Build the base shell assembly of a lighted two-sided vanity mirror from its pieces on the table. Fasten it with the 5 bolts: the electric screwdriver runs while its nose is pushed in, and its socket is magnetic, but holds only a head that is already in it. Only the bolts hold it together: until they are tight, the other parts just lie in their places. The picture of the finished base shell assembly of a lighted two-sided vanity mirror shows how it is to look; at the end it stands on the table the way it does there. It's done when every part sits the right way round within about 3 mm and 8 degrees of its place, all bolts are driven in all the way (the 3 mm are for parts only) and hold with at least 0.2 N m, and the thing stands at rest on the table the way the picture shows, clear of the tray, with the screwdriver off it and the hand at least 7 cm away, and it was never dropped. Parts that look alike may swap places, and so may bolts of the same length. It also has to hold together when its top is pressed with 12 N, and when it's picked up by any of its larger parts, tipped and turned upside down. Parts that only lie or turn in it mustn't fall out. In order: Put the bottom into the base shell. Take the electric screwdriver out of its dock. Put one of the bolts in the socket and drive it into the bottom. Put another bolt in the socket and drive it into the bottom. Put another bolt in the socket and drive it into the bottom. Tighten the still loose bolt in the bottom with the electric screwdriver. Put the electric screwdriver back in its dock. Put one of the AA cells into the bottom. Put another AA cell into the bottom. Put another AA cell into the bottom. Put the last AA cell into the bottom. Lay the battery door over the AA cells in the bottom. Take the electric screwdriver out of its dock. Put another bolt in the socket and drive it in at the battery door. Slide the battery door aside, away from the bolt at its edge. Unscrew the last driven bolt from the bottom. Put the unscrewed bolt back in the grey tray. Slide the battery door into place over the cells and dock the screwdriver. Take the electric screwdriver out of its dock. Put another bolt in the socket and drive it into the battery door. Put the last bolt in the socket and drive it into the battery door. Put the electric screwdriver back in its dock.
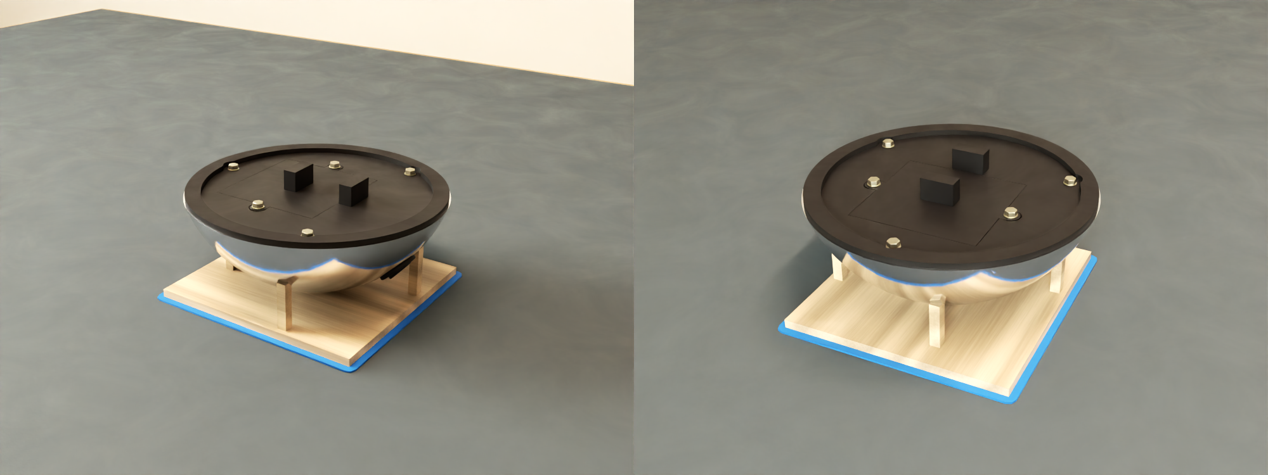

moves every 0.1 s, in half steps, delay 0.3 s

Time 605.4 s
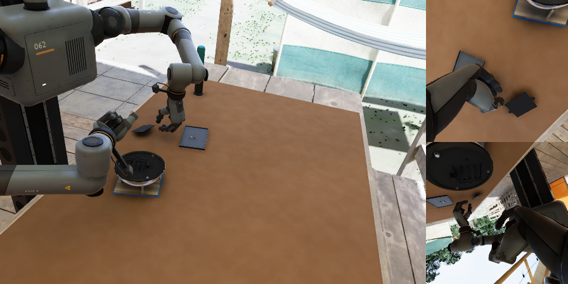C534 R451626454552473581436550558016t517524608i526569609m506544575r487540567e359625385 L464668521445574539438433540010t517467623i525440624m506440624r487460566e462594598

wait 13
L498502501
L490506497
L481512494498502501500
L476512492
L474512492500502500500
L475514494500504500500
L477512495
L481510500
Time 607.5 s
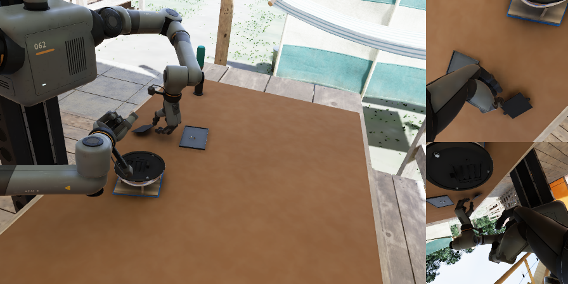C534 R451626454552473581436550558016t517524608i526569609m506544575r487540567e359625385 L460670520445574539438433541010t517467623i525440624m506440624r487460566e462596598

L484508508
L485506512
L486506509
L486506509
L488506508
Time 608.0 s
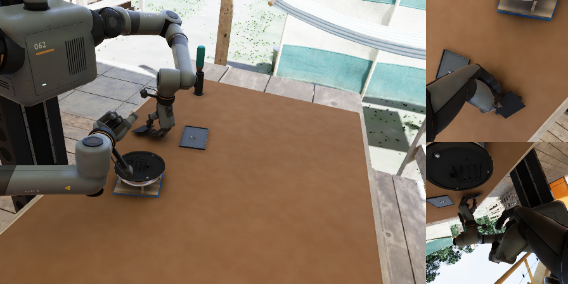C534 R451626454552473581436550558016t517524608i526569609m506544575r487540567e359625385 L454673520446574539439433542010t517467623i525440624m506440624r487460566e462598598

L493504505
hold
hold
L499500503
Lm500499500
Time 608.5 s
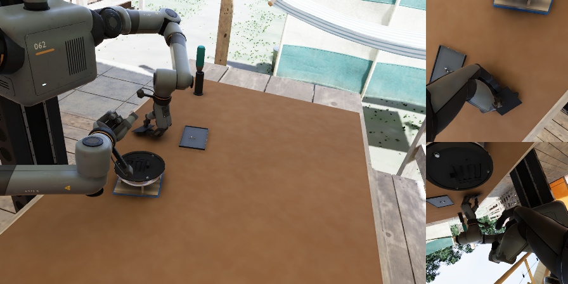C534 R451626454552473581436550558016t517524608i526569609m506544575r487540567e359625385 L451674522446574539439433542010t517467623i525440624m506440624r487460566e461597599

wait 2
Lt500499500i500501500m500501500
Lt500496500i500504500m500504500
hold
Lt500496500i500504500m500504500
Lt500496500i500505500m500504500
Lt500496500m500504500
